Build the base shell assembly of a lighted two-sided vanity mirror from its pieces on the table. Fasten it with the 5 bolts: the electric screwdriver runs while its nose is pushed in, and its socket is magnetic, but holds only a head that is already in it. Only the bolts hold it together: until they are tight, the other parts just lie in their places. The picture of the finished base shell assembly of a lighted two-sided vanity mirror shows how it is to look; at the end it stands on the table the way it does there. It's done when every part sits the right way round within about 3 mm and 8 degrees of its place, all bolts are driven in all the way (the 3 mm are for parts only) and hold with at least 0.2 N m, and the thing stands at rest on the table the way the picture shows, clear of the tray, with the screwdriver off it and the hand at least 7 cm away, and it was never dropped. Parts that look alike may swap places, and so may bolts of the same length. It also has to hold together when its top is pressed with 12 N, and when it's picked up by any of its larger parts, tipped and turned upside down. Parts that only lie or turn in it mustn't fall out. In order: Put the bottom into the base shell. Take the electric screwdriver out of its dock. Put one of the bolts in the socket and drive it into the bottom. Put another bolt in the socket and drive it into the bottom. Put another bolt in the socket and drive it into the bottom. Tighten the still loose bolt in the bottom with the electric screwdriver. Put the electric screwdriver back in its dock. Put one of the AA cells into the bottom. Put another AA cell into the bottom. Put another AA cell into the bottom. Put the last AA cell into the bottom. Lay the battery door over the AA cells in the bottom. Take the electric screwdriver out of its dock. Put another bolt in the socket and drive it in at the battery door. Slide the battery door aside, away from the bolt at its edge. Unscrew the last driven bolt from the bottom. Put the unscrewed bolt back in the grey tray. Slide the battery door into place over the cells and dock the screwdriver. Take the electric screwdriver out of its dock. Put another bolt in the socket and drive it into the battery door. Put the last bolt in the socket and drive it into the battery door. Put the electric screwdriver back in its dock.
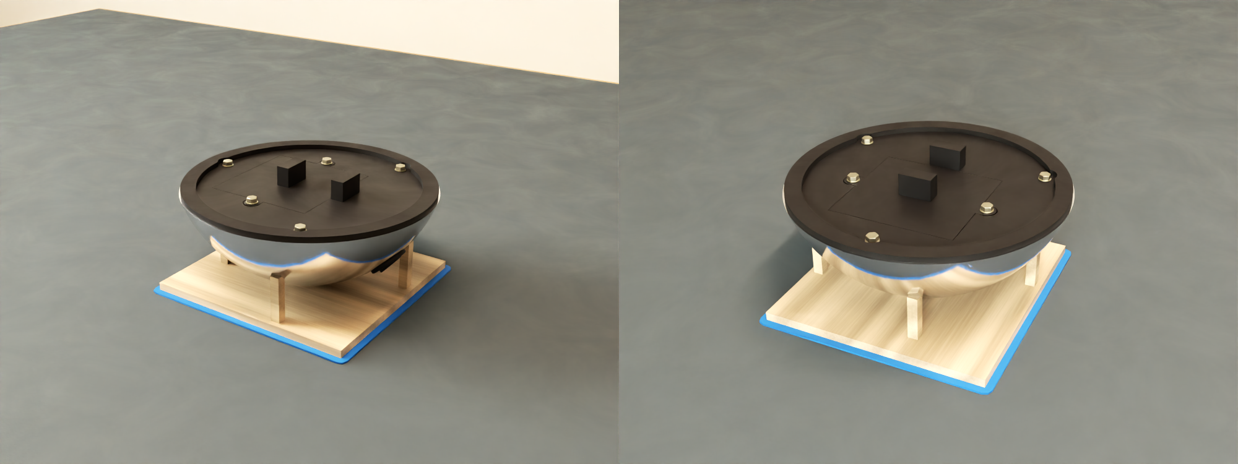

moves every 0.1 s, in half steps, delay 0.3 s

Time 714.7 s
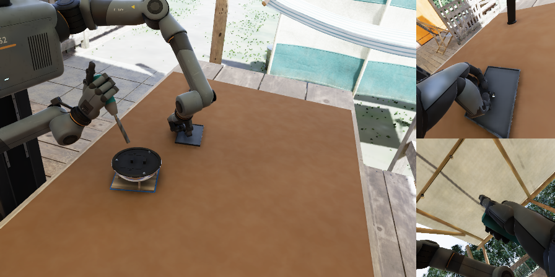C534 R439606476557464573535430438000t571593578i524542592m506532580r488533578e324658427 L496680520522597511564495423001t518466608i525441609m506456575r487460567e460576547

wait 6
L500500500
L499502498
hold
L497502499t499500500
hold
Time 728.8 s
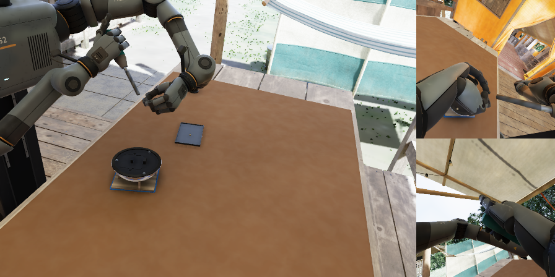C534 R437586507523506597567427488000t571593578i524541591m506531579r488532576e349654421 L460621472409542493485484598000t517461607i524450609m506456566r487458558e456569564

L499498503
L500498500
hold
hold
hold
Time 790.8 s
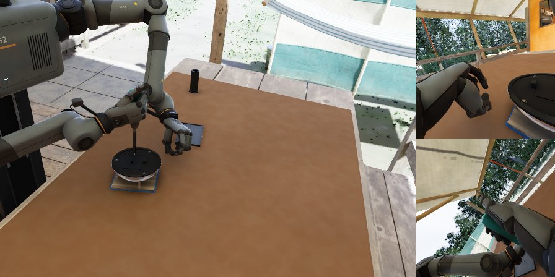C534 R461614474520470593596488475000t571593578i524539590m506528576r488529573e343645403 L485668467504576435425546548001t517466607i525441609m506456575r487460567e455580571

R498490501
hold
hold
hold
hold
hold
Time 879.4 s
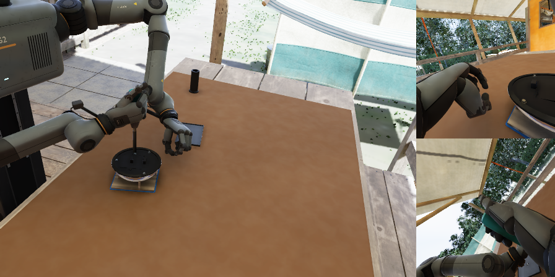C534 R461614475519466592596485475000t572593578i524539590m506527576r488526570e345644402 L485668467504576435425545548001t517466607i525441609m506456575r487460567e455580571

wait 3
R501500502
R501502502
R498502501
R498502501
R500502500
R500502500
R500502500
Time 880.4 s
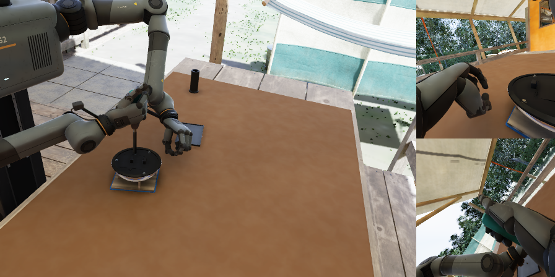C534 R461615475519467592596485475000t572593578i524539590m506527576r488526570e345644402 L485668467504576435425545548001t517466607i525441609m506456575r487460567e455580571

hold
hold
hold
hold
hold
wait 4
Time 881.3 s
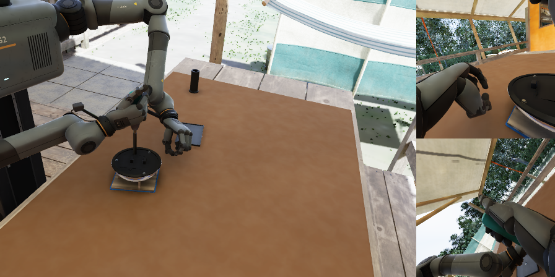C534 R461615475519466592596485475000t572593578i524539590m506527576r488526570e345644402 L485668467504576435425545548001t517466607i525441609m506456575r487460567e455580571

hold
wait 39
R498500501
R498502501
hold
R500498500
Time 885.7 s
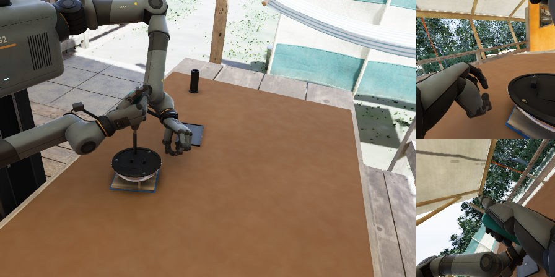C534 R461615475519466592596485475000t572593578i524539590m506527576r488526570e345644402 L485668467504576435425545548001t517466607i525441609m506456575r487460567e455580571

hold
hold
hold
hold
hold
hold
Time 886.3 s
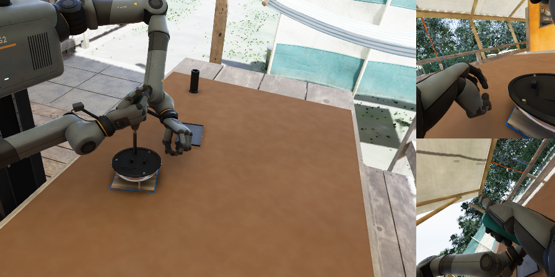C534 R461615475519467592596485475000t572593578i524539590m506527576r488526570e345644402 L485668467504576435425545548001t517466607i525441609m506456575r487460567e455580571

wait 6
R498498501498496501500
R496498501498490501500
R494498502498486501500
R494498500498486501500
R494498500500486500500
R494498500498486501500
R494498502498486501500
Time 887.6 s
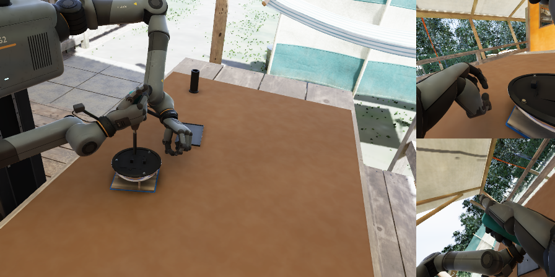C534 R460615475513467593597485481000t572593578i524539590m506527576r488526570e348638397 L485668467504576435425545548001t517466607i525441609m506456575r487460567e455580571

R494498502498486501500
R496498499498486501500
R496498499498486501500
R496498499497490499500
hold
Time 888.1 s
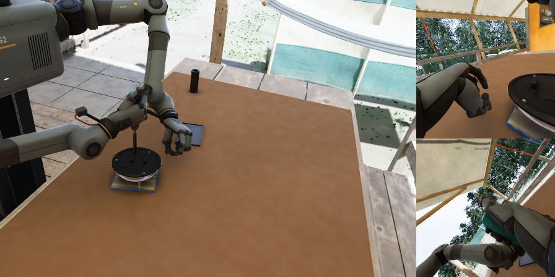C534 R458615476500467594599485495000t572593578i524539590m506527576r488526570e356625389 L485668467504576435425545548001t517466607i525441609m506456575r487460567e455580571

hold
hold
hold
hold
hold
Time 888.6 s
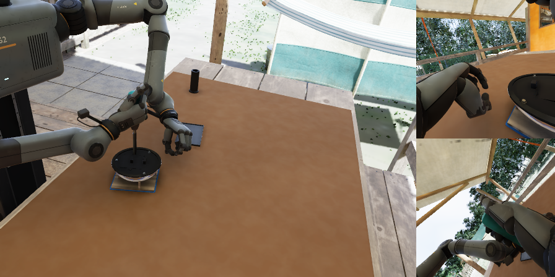C534 R457615476494466594599485500000t572593578i524539590m506527576r488526570e357622388 L484668467504576435425546548001t517466607i525441609m506456575r487460567e455580571

R498498501497496499500
R498498501497492499500
R496498499497488499500
R494498500497486499500
R494498500497484499500
R495498498497484499500
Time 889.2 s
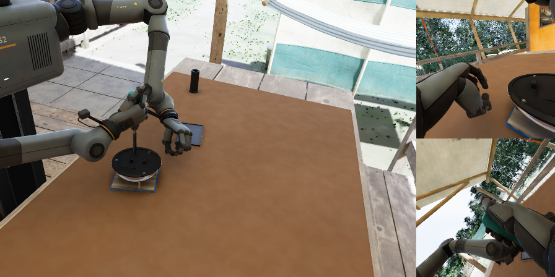C534 R457615476491466594599485504000t572593578i524539590m506527576r488526570e359620387 L484668467504576435425545548001t517466607i525441609m506456575r487460567e455580571

R495498498497486499500
R496498499497486499500
R496498499497486499500
R496498499496486499500
R496498499496488499500
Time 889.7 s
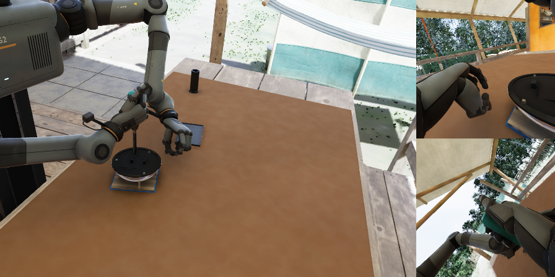C534 R455615476480466592598485516000t572593578i524539590m506527576r488526570e363615387 L485668467504576435425546548001t517466607i525441609m506456575r487460567e455580571

hold
R497498499497498499500
hold
hold
hold
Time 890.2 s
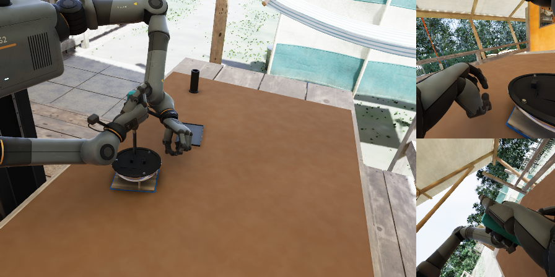C534 R454615476470466589595485526000t572593578i524539590m506527576r488526570e367611387 L485668467504576435425545548001t517466607i525441609m506456575r487460567e455580571

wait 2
R497498499497494499500
R495498498497488499500
R495498498497486499500
R496498499497486499500
R496498499497486499500
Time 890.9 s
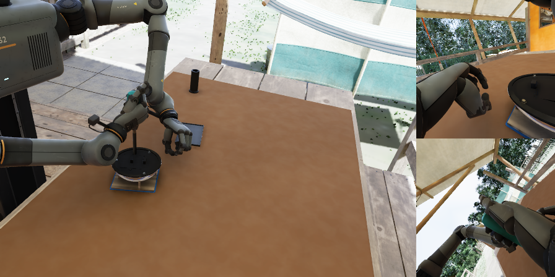C534 R453615476466466588594485530000t572593578i524539590m506527576r488526570e368610387 L485668467504576435425545548001t517466607i525441609m506456575r487460567e455580571

R495498498496486499500
R495498498497486499500
R495498498497486497500
R495498498497486497500
R495498498497486499500
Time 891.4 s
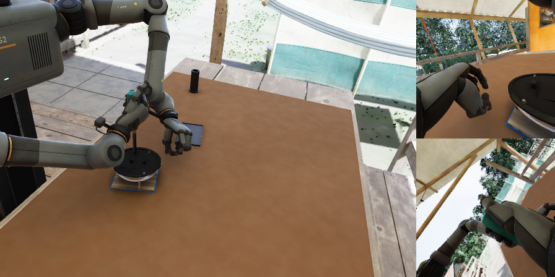C534 R452615475457466583590485541000t572593578i524539590m506527576r488526570e372608388 L485668467504576435425545548001t517466607i525441609m506456575r487460567e455580571

hold
R499498498497496499500
hold
hold
hold
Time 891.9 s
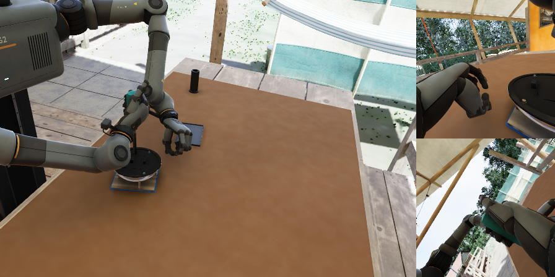C534 R451615475448466579585485550000t572593578i524539590m506527576r488526570e376606390 L485668467504576435425545548001t517466607i525441609m506456575r487460567e455580571

hold
hold
hold
hold
hold
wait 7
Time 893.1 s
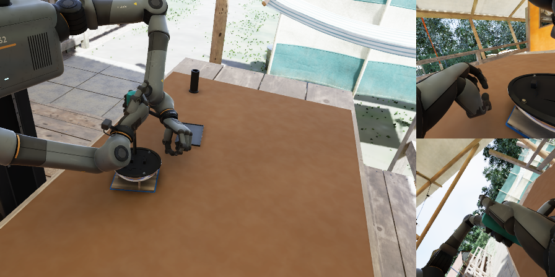C534 R451615475448466578585485550000t572593578i524539590m506527576r488526570e376606390 L485668467504576435425546548001t517466607i525441609m506456575r487460567e455580571

hold
hold
hold
hold
hold
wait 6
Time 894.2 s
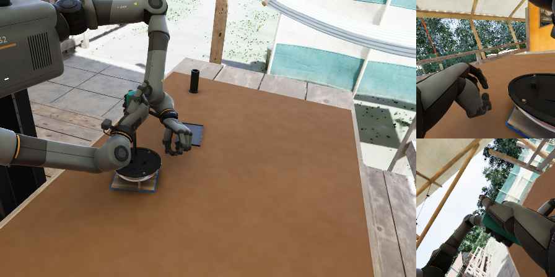C534 R451615475448466578585485550000t572593578i524539590m506527576r488526570e376606390 L485668467504576435425546548001t517466607i525441609m506456575r487460567e455580571

hold
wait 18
R500496500
R500494500
R500492500
R498490501
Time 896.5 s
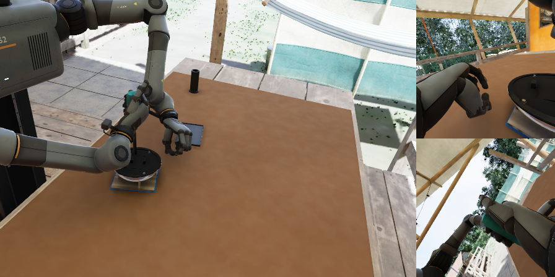C534 R451615475448466578585485550000t572593578i524539590m506527576r488526570e376606391 L485668467504576435425546548001t517466607i525441609m506456575r487460567e455580571

R498492501
R499490503
R501488502
R500488500
R497490499499500498500
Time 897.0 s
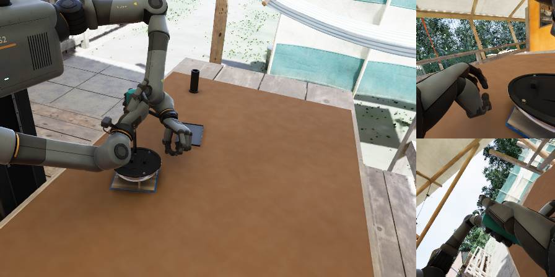C534 R451614475448467578585485550000t571593578i524539590m506527576r488526570e376605390 L484668467504576435425546548001t517466607i525441609m506456575r487460567e455580571

hold
hold
hold
hold
hold
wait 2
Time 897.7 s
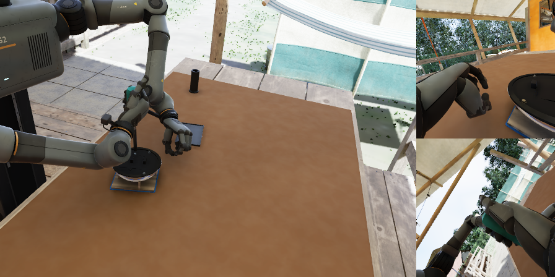C534 R451612475448467578585485550000t571593578i524539590m506527576r488526570e375604390 L485668467504576435425545548001t517466607i525441609m506456575r487460567e455580571

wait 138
R498500501
R498504501
R498506501
R498504501
R496504501
R496504501
hold
hold
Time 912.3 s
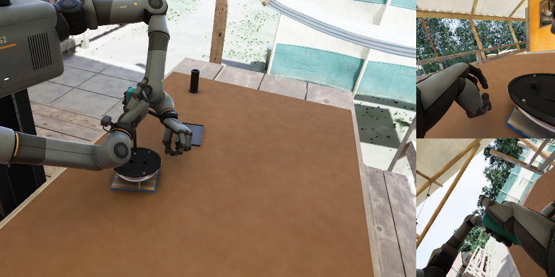C534 R451613475447467578585485550000t571593578i524539590m506527576r488526570e375605390 L485668467504576435425545548001t517466607i525441609m506456575r487460567e455580571

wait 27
R498500501
R499502503
R499502503
R498502501
R498502501
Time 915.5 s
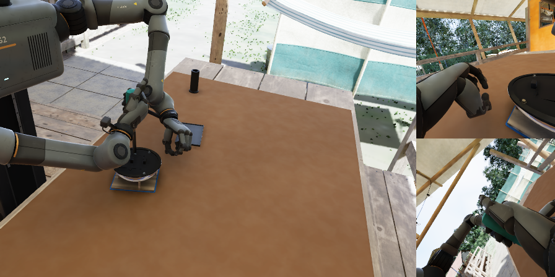C534 R450614475448467578585485550000t571593578i524539590m506527576r488526570e375605390 L485668467504576435425545548001t517466607i525441609m506456575r487460567e455580571

hold
R498500501
R500502500
hold
R498498501
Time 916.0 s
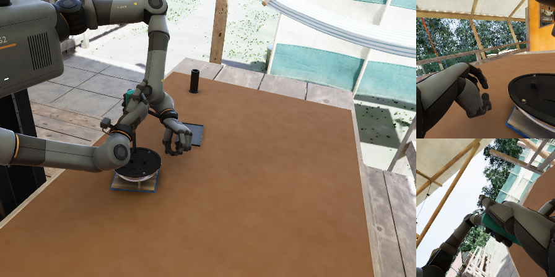C534 R450615475447467578585485550000t572593578i524539590m506527576r488526570e375606390 L485668467504576435425546548001t517466607i525441609m506456575r487460567e455580571

R500498500
hold
hold
hold
hold
hold
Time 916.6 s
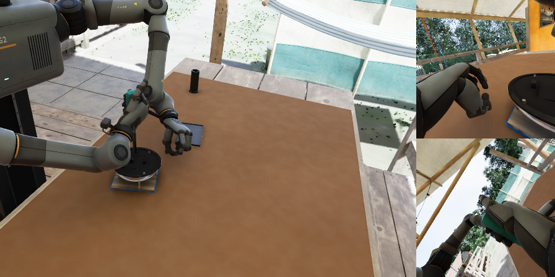C534 R450615475447467578585485550000t572593578i524539590m506527576r488526570e376606390 L485668467504576435425545548001t517466607i525441609m506456575r487460567e455580571

hold
R498498501
hold
hold
hold
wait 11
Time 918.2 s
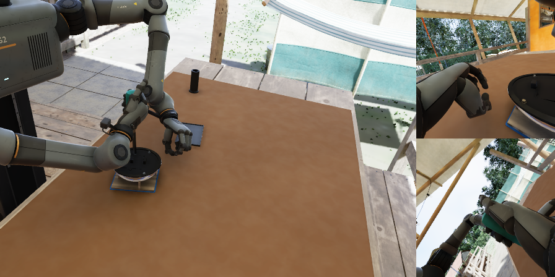C534 R450615475447467578585485550000t572593578i524539590m506527576r488526570e375606390 L485668467504576435425545548001t517466607i525441609m506456575r487460567e455580571

hold
hold
hold
hold
hold
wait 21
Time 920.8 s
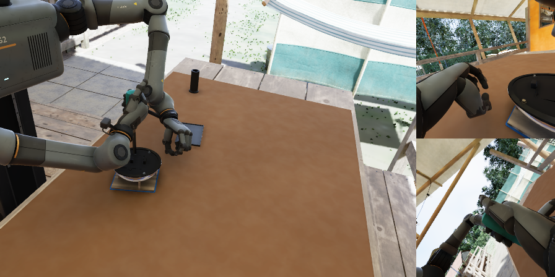C534 R450615475447467578585485550000t572593578i524539590m506527576r488526570e375606390 L485668467504576435425545548001t517466607i525441609m506456575r487460567e455580571

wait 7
R500500500
hold
R501502502
hold
hold
R498500501
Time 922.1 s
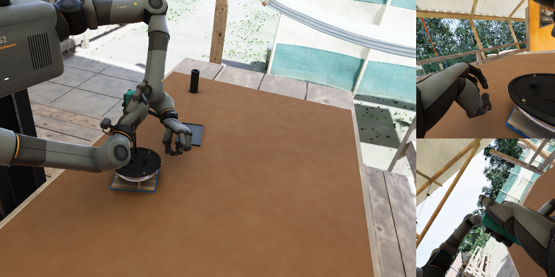C534 R450615475447467578585485550000t572593578i524539590m506527576r488526570e376606390 L485668467504576435425545548001t517466607i525441609m506456575r487460567e455580571

hold
R498500501
hold
R497500499
R499500498
hold
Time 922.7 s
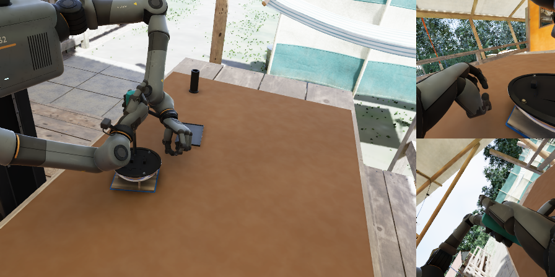C534 R450616475447467578585485550000t572593578i524539590m506527576r488526570e376606390 L484668467504576435425546548001t517466607i525441609m506456575r487460567e455580571

hold
R501500497
R502500499
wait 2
R502498499
R501498502
R500500500
R497500499
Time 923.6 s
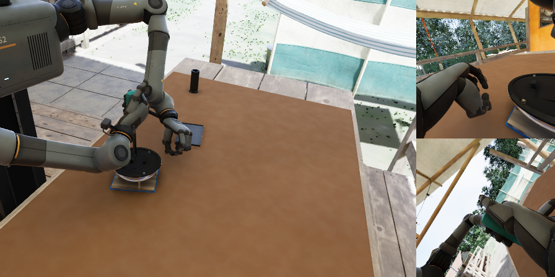C534 R450615475447467578585485550000t572593578i524539590m506527576r488526570e376606391 L484668467504576435425546548001t517466607i525441609m506456575r487460567e455580571

hold
R500498500
hold
hold
hold
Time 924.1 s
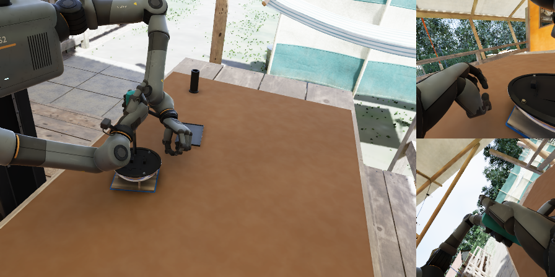C534 R450615475447467578585485550000t572593578i524539590m506527576r488526570e376606390 L484668467504576435425546548001t517466607i525441609m506456575r487460567e455580571

hold
Re477554506
hold
hold
hold
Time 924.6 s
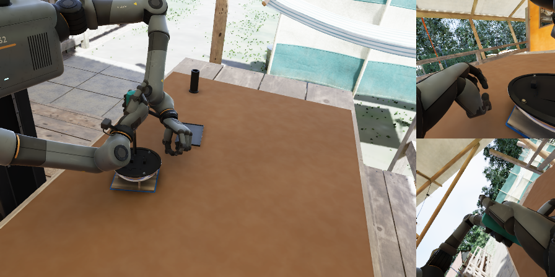C534 R450615475447467578585485551000t571593578i524539590m506527576r488526570e374611391 L485668467504576435425546548001t517466607i525441609m506456575r487460567e455580571

hold
hold
hold
hold
hold
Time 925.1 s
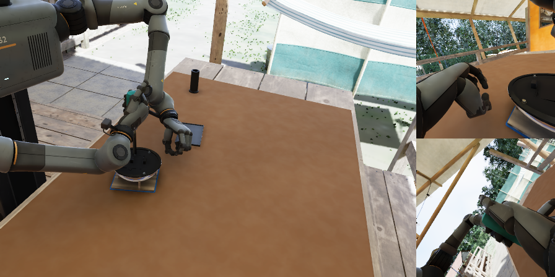C534 R451615475448467578585485550000t571593578i524539590m506527575r488526570e373613391 L485668467504576435425546548001t517466607i525441609m506456575r487460567e455580571

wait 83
L497492503496500499500
L495482510490500501500
L489474517484500502500
L478468523478500504500
L469466526472502506500
L459464527469506509500
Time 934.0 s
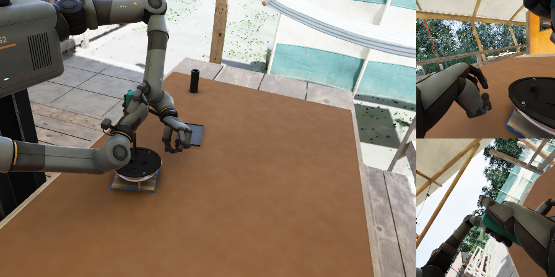C534 R450615475448467578585485550000t571593578i524539590m506527575r488526570e373613391 L484665468504572431425547546001t517466607i525441609m506456575r487460567e454580573

L454464527469510513500
L456466524469512515500
L461472522473516518500
L469478515476518523500
L476486511480520526500
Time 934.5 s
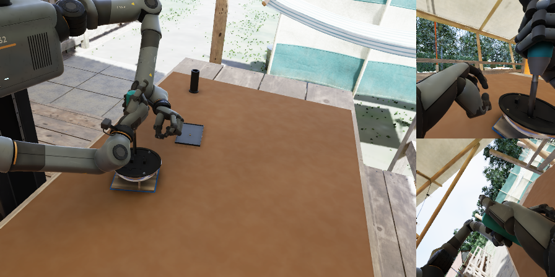C534 R450615475448467578585485550000t571593578i524539590m506527575r488526570e373613391 L474655474495553415423552536001t517466607i525441609m506456575r487460567e447583586

L480490509484520527500
L486494507489520529500e506500492
L491496503492520531500
L496498499494520530500
L497502499496520529500
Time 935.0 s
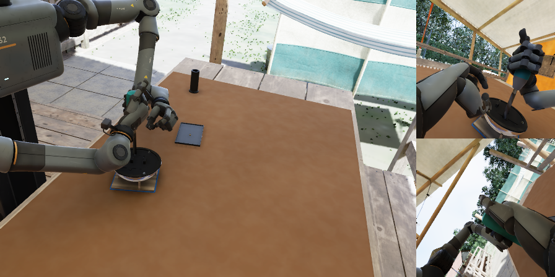C534 R450615475448467578585485550000t571593578i524539590m506527575r488526570e373613391 L466649478471532410419541541001t517466607i525441609m506456575r487460567e444584590

L499502496496518531500
L502504493498516530500
L504504492499514528500
L502504493501512525500
L500504494502512523500
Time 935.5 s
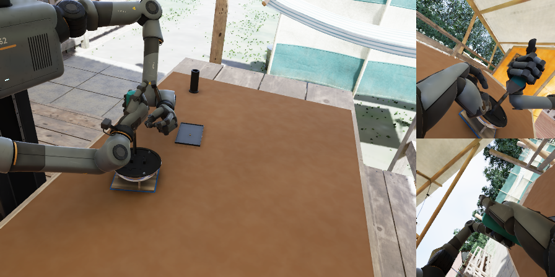C534 R450615475448467578585485550000t571593578i524539590m506527575r488526570e373614391 L464648479448516416419520554001t517466607i525441609m506456575r487460567e447586586

L500502494500510519500
L497502492501506515500
L496502495501504510500
L497500497500504506500
L499500498
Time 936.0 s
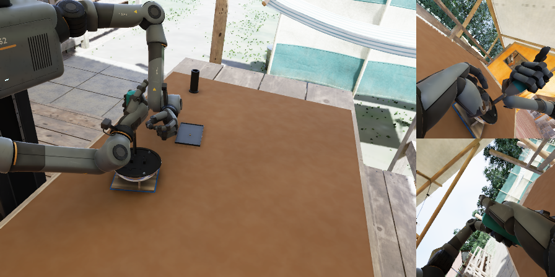C534 R450615475448467578585485550000t571593578i524539590m506527575r488526570e373614391 L465648477437503423423503563001t517466607i525441609m506456575r487460567e450588581

hold
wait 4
Lt500502503i500497504m500500503
Lt499512511i501484513m500497518
Lt499527516i503467516m500482538
Lt500536512i503461509m500449544
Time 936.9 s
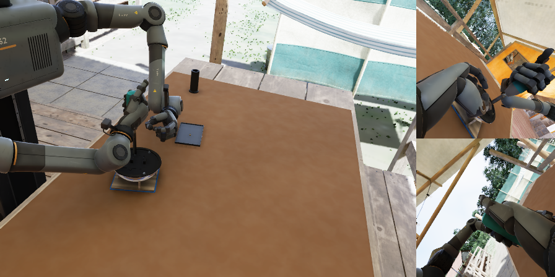C534 R450615475448467578585485550000t571593578i524539590m506527575r488526570e373614391 L465648477435501424424500565001t517466607i525441609m506456575r487460567e451588579

Lt501530505i503470501m500445531
Lt501520499m500461513
Lt500511498m500479501
Lm500491499
hold
